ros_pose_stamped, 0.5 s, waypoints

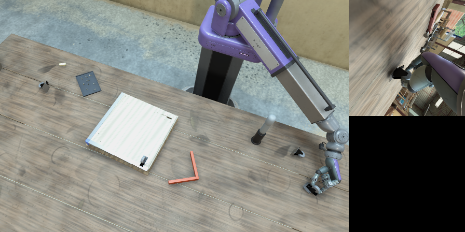R 567 574 44, 73 -55 -41, 49 84 -25, 4, tips 15 36 121, 15 76 123, 7 33 70, -8 28 64, -17 31 57. Base. Camera 1111 70 1107, -52 -14 -85, -34 94 5
pose: {position: {x: 0.5669, y: 0.5736, z: 0.0439}, orientation: {x: 0.155, y: 0.827, z: -0.241, w: 0.485}}
gripper: {position: 0.0036}
thumb: {thumb_x: 0.0147, thumb_y: 0.0358, thumb_z: 0.1215}
index: {index_x: 0.0150, index_y: 0.0762, index_z: 0.1231}
middle: {middle_x: 0.0070, middle_y: 0.0326, middle_z: 0.0700}
ring: {ring_x: -0.0080, ring_y: 0.0284, ring_z: 0.0639}
little: {little_x: -0.0170, little_y: 0.0309, little_z: 0.0568}
base: {forward: 0.0000, left: 0.0000, turn_left: 0.000}

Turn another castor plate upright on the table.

pose: {position: {x: 0.5674, y: 0.5733, z: 0.0385}, orientation: {x: 0.156, y: 0.827, z: -0.240, w: 0.484}}
gripper: {position: 0.0000}
thumb: {thumb_x: 0.0173, thumb_y: 0.0560, thumb_z: 0.1133}
index: {index_x: 0.0170, index_y: 0.0542, index_z: 0.1192}
middle: {middle_x: 0.0070, middle_y: 0.0326, middle_z: 0.0705}
ring: {ring_x: -0.0081, ring_y: 0.0284, ring_z: 0.0635}
little: {little_x: -0.0166, little_y: 0.0311, little_z: 0.0572}
